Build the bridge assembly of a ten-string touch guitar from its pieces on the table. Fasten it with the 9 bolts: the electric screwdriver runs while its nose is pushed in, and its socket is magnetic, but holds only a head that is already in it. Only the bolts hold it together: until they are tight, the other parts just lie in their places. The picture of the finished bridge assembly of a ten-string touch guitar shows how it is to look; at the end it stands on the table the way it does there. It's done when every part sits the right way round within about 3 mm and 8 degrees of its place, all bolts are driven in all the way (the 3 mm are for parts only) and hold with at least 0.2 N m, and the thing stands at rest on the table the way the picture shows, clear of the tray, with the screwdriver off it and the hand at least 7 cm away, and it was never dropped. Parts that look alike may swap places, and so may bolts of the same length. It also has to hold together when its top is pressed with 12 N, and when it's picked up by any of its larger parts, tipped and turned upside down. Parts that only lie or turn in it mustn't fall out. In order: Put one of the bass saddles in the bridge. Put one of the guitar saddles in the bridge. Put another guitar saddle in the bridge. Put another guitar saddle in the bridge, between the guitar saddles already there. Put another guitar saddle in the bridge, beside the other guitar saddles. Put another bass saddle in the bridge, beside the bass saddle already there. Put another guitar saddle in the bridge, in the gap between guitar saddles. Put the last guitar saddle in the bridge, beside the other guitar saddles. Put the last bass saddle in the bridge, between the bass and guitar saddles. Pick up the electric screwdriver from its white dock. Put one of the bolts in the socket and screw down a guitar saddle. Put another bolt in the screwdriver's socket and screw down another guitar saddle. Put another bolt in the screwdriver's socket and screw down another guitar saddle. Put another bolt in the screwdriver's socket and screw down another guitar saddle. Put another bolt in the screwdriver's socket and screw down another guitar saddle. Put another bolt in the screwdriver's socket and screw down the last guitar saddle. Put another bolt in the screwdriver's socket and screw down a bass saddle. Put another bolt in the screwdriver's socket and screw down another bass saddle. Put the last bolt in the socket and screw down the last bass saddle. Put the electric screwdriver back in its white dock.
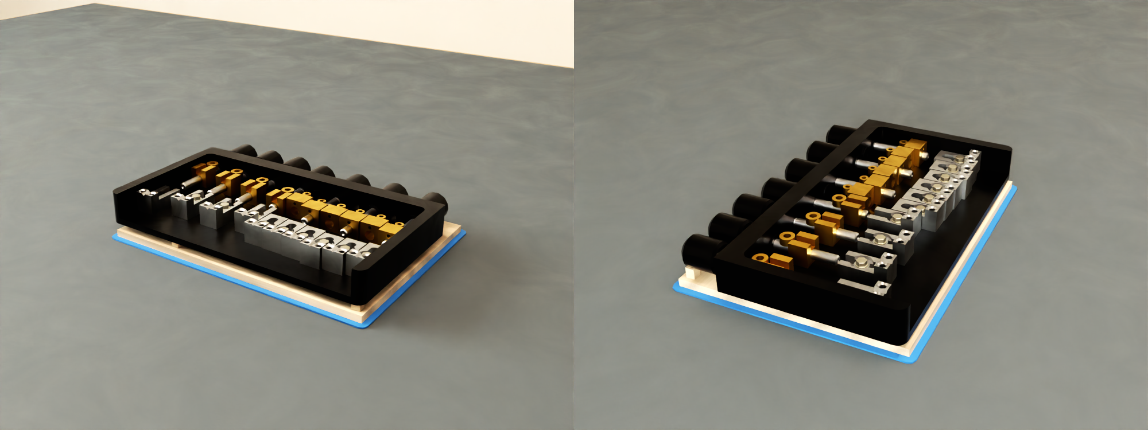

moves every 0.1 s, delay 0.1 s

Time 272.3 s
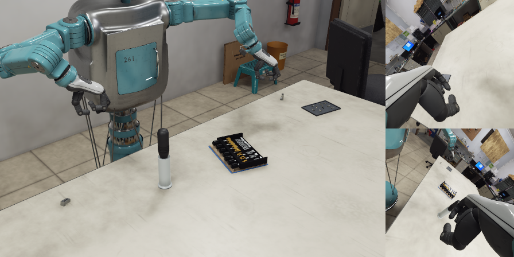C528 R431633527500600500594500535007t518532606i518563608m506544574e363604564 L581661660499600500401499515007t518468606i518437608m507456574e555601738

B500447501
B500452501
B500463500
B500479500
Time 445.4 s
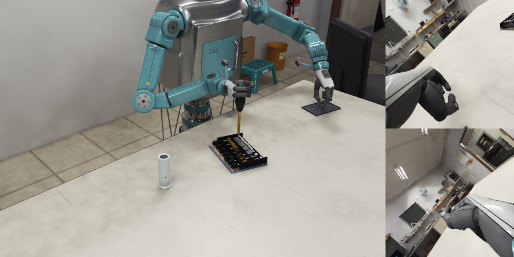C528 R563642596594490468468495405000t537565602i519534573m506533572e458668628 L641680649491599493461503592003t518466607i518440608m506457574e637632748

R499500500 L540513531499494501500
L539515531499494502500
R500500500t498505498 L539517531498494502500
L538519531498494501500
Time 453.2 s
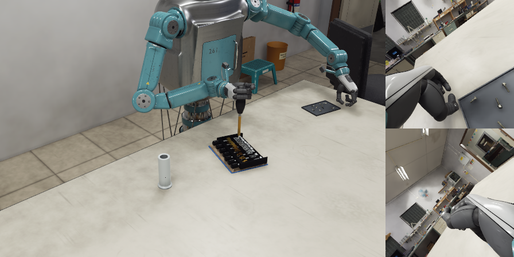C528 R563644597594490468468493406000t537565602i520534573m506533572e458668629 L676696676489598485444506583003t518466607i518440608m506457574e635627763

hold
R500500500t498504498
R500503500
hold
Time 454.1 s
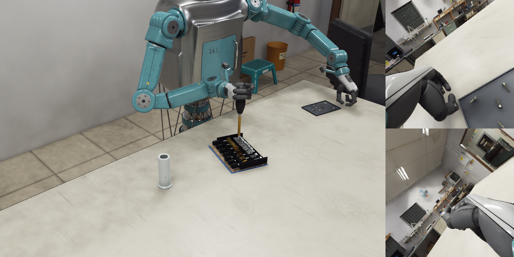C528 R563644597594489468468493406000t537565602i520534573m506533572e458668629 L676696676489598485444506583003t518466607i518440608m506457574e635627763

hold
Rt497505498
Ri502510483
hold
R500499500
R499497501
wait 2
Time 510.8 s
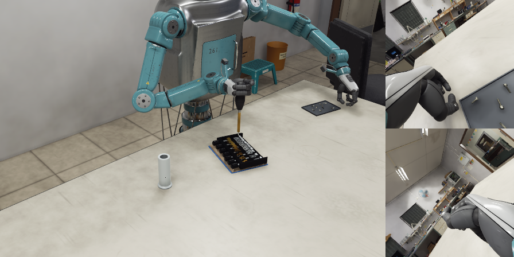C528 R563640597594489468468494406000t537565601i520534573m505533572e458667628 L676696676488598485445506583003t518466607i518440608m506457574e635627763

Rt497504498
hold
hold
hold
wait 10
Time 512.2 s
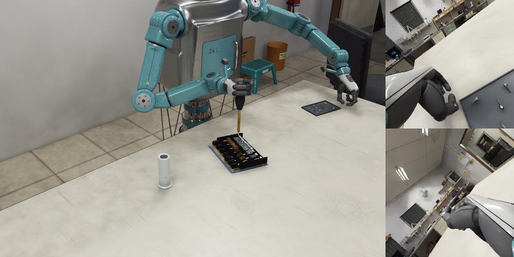C528 R563640597594489468468494406000t536565601i520534573m505533572e458667628 L676696676488598485445506583003t518466607i518440608m506457574e635627763

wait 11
Ri502509482
hold
hold
hold
hold
hold
hold
hold
hold
hold
Rt498504498
Ri503510483
hold
hold
hold
hold
hold
hold
hold
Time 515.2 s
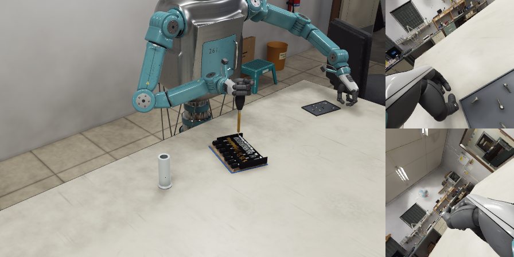C528 R563640597594489468468494406000t537565602i520534573m505533572e458667628 L676696676488598485445506583003t518466607i518440608m506457574e635627763

hold
hold
hold
hold
hold
hold
Ri502510483
Rt497504498
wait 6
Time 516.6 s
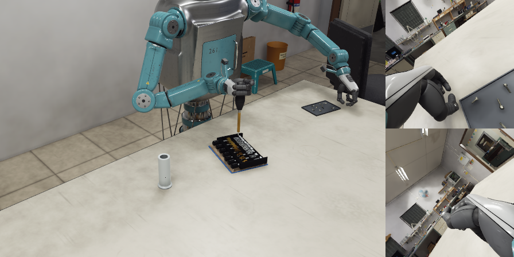C528 R563640597594489468468494406000t537565602i519534573m505533572e458667628 L676696676488598485445506583003t518466607i518440608m506457574e635627763

hold
hold
hold
Ri503510483
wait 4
R500502500
R499504500499500500500
R499506500
R499506500
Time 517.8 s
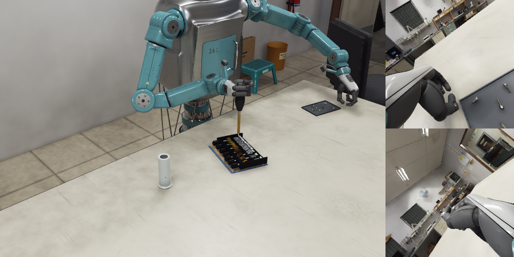C528 R562642597594488468468493406000t537565602i519534573m505533572e458667629 L676696676488598485445506583003t518466607i518440608m506457574e635627763

R500504500
R501502500
R501502500
R500503500
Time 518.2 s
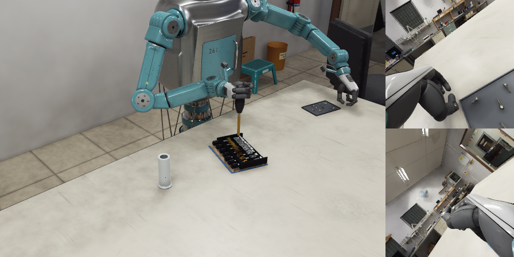C528 R562643597594488468467493406000t537565602i520534573m505533572e457667629 L676696676488598485445506583003t518466607i518440608m506457574e635627763

hold
R500501500
hold
hold
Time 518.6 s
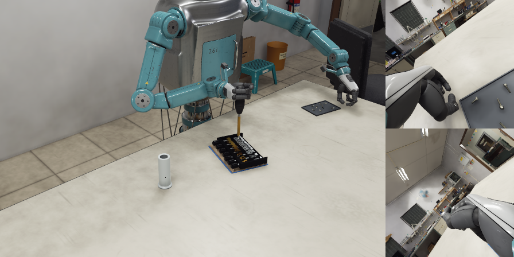C528 R562644597594488468468493406000t537565602i520534573m505533572e457667629 L676696676488598485445506583003t518466607i518440608m506457574e635627763

hold
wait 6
R499499500
R499497500
R499496500
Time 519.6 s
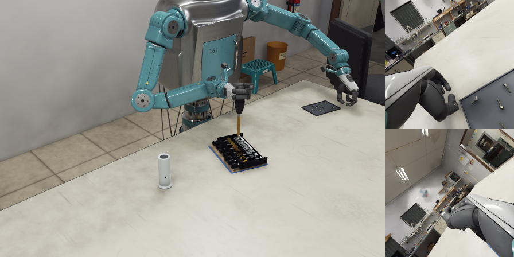C528 R562644596594489468468494406000t537565602i520534573m505533572e457667629 L676696676488598485445506583003t518466607i518440608m506457574e635627763

hold
R501499500
R501502500
R501503500
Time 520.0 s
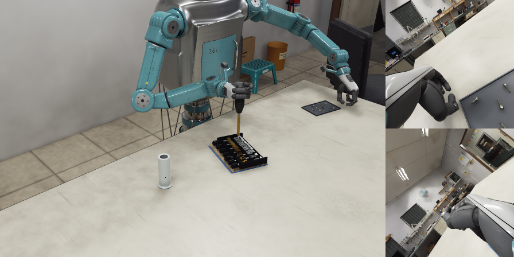C528 R562643596594488468467493406000t537565602i520534573m505533572e457667629 L676696676488598485445506583003t518466607i518440608m506457574e635627763

R500502500
Ri502510484
hold
hold
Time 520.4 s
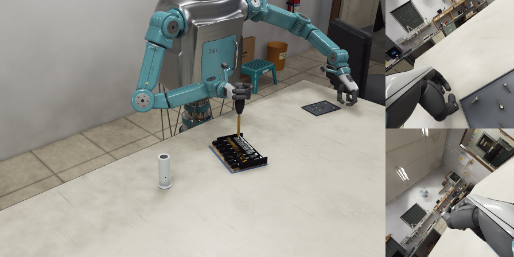C528 R562644596594489468468493406000t537565602i519534573m505533572e457667630 L676696676488598485445506583003t518466607i518440608m506457574e635627763

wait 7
R499498501
R499496501m501510484
Ri503510483
hold
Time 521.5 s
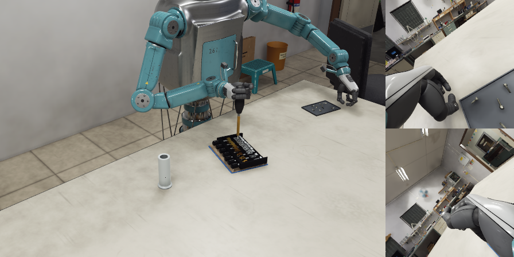C528 R562644597594489468467493406000t537565602i519534573m505533572e457667630 L676696676488598485445506583003t518466607i518440608m506457574e635627763

R500501500
R500504500
hold
Rm500511485
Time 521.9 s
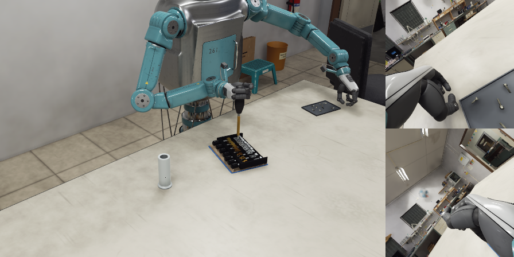C528 R562644597594488468468493406000t537565602i520534573m506533571e457667630 L676696676488598485445506583003t518466607i518440608m506457574e635627763

hold
hold
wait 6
R500499500
R500497500
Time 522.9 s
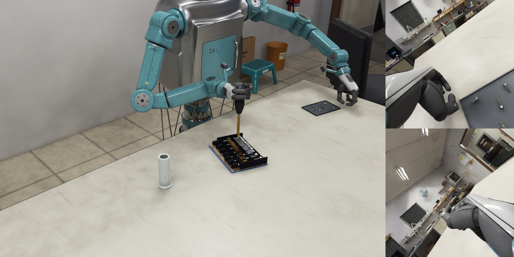C528 R562644597594489468468493406000t537565602i520534573m506533571e457667630 L676696676488598485445506583003t518466607i518440608m506457574e635627763

R500496500
Rm500511486
R501499501
R501502500
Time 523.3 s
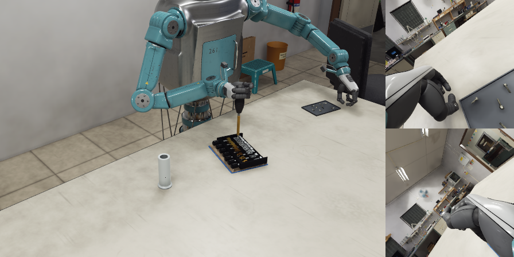C528 R562643597594489468467493406000t537565602i520534573m505533571e457668630 L676696676488598485445506583003t518466607i518440608m506457574e635627763

R501503500i502510483
hold
hold
R500501500
hold
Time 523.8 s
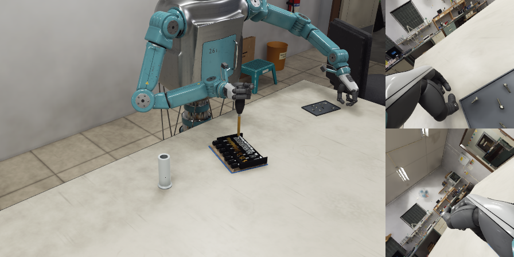C528 R563644597594489468468493406000t537565602i519534573m505533572e457668630 L676696676488598485445506583003t518466607i518440608m506457574e635627763

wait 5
R500499500
R499497501e500499496
R499496501
R499496500i503510483
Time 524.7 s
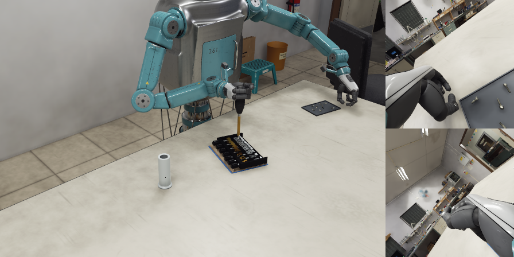C528 R562644597594489468467494406000t537565602i519534573m505533572e457668630 L676696676488598485445506583003t518466607i518440608m506457574e635627763

R500499500
R500502500
R500503500
hold
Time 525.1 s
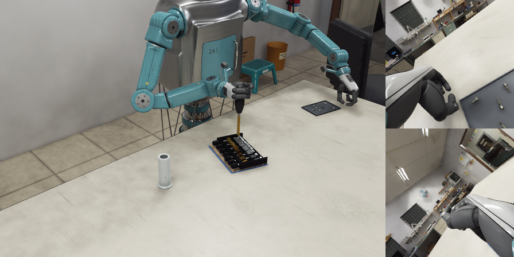C528 R562644597594488468467493406000t537565602i519534573m505533572e457668629 L676695676488598485445506583003t518466607i518440608m506457574e635627763

hold
Rm501511485
hold
hold
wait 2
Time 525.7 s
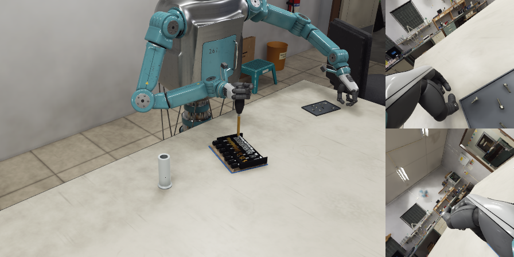C528 R562644597594489468468493406000t537565602i520534573m506533572e457668629 L676696676488598485445506583003t518466607i518440608m506457574e635627763

hold
hold
R500499500
R500497500
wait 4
Rm500511485
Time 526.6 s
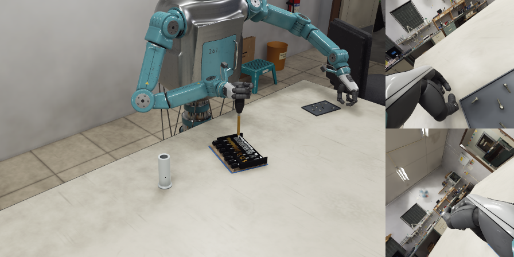C528 R562644597594488468467493406000t537565602i520534573m506533572e457668629 L676696676488598485445506583003t518466607i518440608m506457574e635627763

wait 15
Ri502510483
hold
hold
hold
hold
hold
hold
Rm500511486
hold
hold
Rt497503499
hold
hold
hold
Rt497504498
hold
L494497496501501499500
Ri503510483 L485491488501504499500
L475486479501506499500
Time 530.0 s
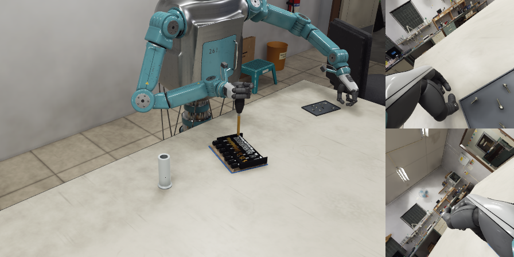C528 R562644597594488468468493406000t536565602i519534573m505533572e457668629 L675695675488598486445506584003t518466607i518440608m506457574e635627763

L466483471501508499500
L461484467502510499500e504502485
L460487466502510499500
L461488466501510498500
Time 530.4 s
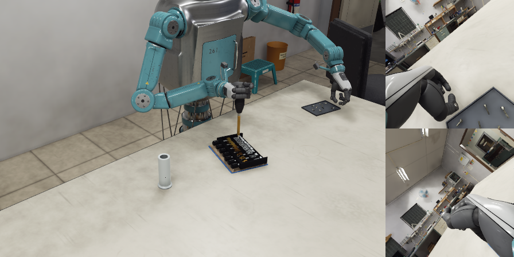C528 R562643597594488468467493406000t536565602i519534573m505533572e457668629 L662689664489599489455505589003t518466607i518440608m506457574e636628759

L460489465501510498500
Rt498504497 L460490464501510498500
L459493465502510499500
Rm501511485 L459495465502510499500
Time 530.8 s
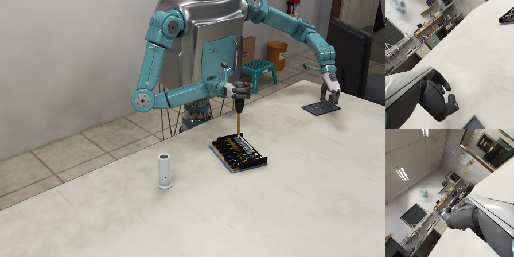C528 R562644597594488468467493406000t536565602i519534573m505533572e457667629 L645684649490599493469504595003t518466607i518440608m506457574e637632748

L459497466501510498500e498508464
L460497466501509498500
L461497466501509498500
L461498465501510498500
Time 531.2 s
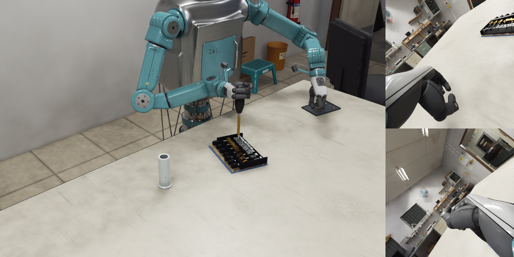C528 R562644597594488468467493406000t537566601i520534573m506533572e457668629 L628683635492600496483502599003t518466607i518440608m506457574e636636732

L460499466500510498500
L460501465500510498500
L460502464500510498500
Rm500511485 L460503464501510498500e480498458
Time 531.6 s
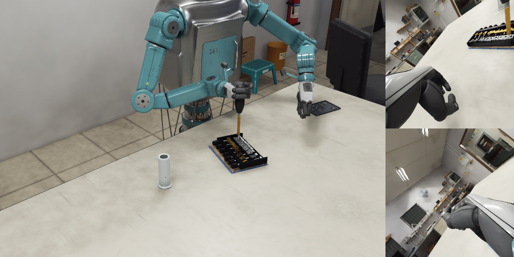C528 R562643597594488468467493406000t537566601i520534573m506533572e457668629 L611682620495600498497501600003t518466607i518440608m506457574e630639715

Rt497503499 L460504465501509498500
L460506466500509498500
L460509467500510498500
L466508472499509498500
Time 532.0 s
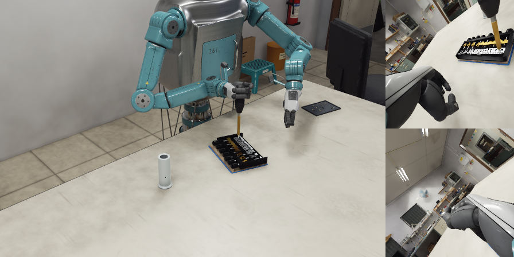C528 R562643597594488468467493406000t537565601i520534573m505533572e457667629 L594684605498600501512500599003t518466607i518440608m506457574e620638697

L473506479499506498500
L483504488499504499500
L493502495
hold
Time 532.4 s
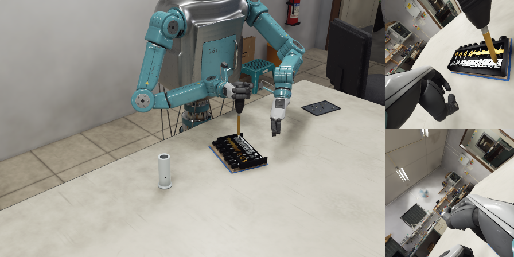C528 R562644597594488468467493406000t537565602i520534573m505533572e457667629 L582687595500600501522499598003t518466607i518440608m506457574e611638687

hold
hold
hold
hold
hold
hold
hold
hold
hold
hold
hold
hold
hold
hold
Rt498504498
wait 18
Rt497503499i502509482
hold
hold
Rt497504498
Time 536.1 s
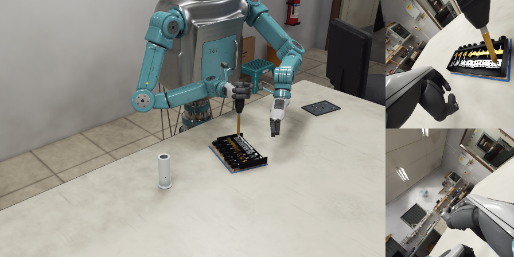C528 R562644597594488468467493406000t537565602i519534573m505533572e457667629 L582687595500600500522500598003t518466607i518440608m506457574e611638687

hold
hold
hold
hold
Ri503510483
hold
hold
hold
hold
hold
hold
Rt497504497
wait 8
R500499501
R500499502t497503499
hold
hold
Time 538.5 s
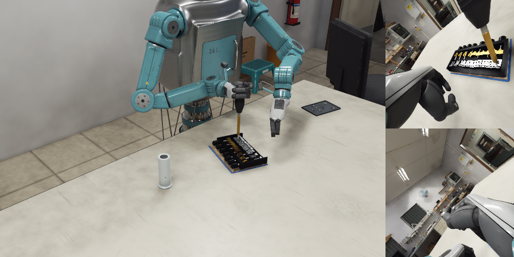C528 R562643597594488468467493406000t536566601i519534573m505533572e457668629 L582687595500600500522500598003t518466607i518440608m506457574e611638687

R500502500
R500504500
hold
R500502500t498504499
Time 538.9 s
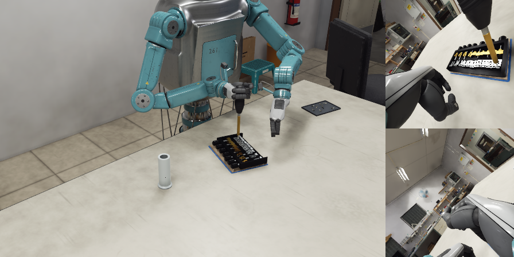C528 R562644597594488468467493406000t536565601i520534573m505533572e457668630 L582687595500600500522500598003t518466607i518440608m506457574e611638687

hold
hold
hold
Rt497504497
hold
hold
Rm500511486
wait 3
R500500500
R500497500
R500496500i502510484
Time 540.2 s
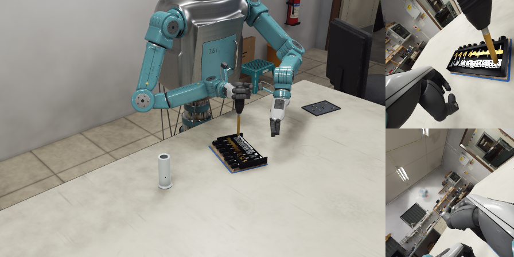C528 R562644597594489468468493406000t537565601i520534573m505533572e457668630 L582687595500600500522500598003t518466607i518440608m506457574e611638687

hold
R500499501
R500502500
R500504500
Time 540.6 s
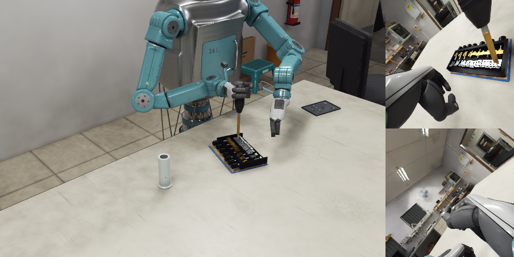C528 R562643597594489468467493406000t537565602i519534573m505533572e457668630 L582687595500600500522500598003t518466607i518440608m506457574e611638687

hold
hold
hold
hold
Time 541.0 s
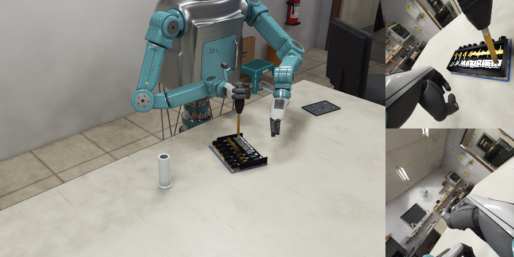C528 R562644597594489468468493406000t537565602i519534573m505533572e457668630 L582687595500600500522500598003t518466607i518440608m506457574e611638687

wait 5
R500500500
R500497500
hold
R499497500
